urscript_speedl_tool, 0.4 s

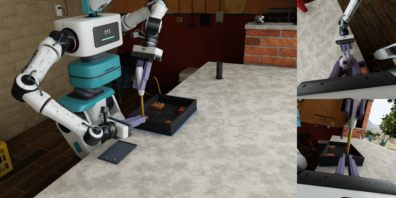R -63 554 1137, 66 14 74, 75 0 -67, 12. L -62 403 1138, -28 90 -32, -75 0 67, 28. Base. Camera 637, -2 38 93, 100 5 0

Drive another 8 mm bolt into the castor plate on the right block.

speedl(in_tool([-0.013, 0.008, -0.062, 0.03, -0.34, -0.41]), a=5) # right
rq_move(230) # right
speedl(in_tool([-0.087, -0.041, -0.037, 0.00, 0.00, 0.00]), a=5) # left
rq_move(255) # left
set_base([0.000, 0.000, 0.000])
